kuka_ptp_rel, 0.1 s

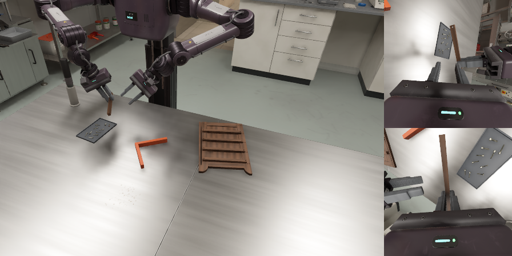R joints 87 17 -96 78 -69 20 -57, 484 33 883, -22 36 -91, 45 -79 -42, 9. L joints 80 70 -104 121 -24 -1 -38, 469 112 896, 37 -65 -66, 3 -70 71, 36. Torso joints 704. Base. Camera 1313 673 1490, -76 -24 -60, -33 94 4

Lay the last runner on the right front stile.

R: PTP_REL {A1 -0.43, A2 -1.26, A3 0.81, A4 -0.28, A5 0.23, A6 0.32, A7 1.07}
R: GRIP(0.0)
L: PTP_REL {A1 -1.60, A2 2.73, A3 0.14, A4 0.30, A5 3.30, A6 2.53, A7 2.90}
